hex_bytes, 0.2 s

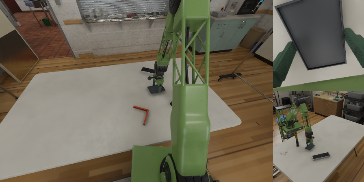R 190 711 682, 0 100 0, -33 0 94, 96. Base. Head 2 48. Camera 747, 0 74 67, 100 0 0

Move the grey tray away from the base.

8078068BE800800800284800800800800800
